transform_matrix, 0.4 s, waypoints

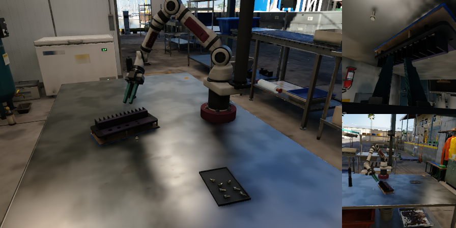R 418 -88 101, 42 58 -70, -81 59 0, 19. Camera 518 965 480, -25 -88 -40, -96 29 -2
matrix: -0.414 -0.808 0.419 0.418 -0.567 0.589 0.576 -0.088 -0.712 0.001 -0.702 0.101; gripper: 0.019

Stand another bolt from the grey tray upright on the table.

matrix: -0.275 -0.925 0.261 0.387 -0.652 0.380 0.656 0.007 -0.706 0.010 -0.708 0.116
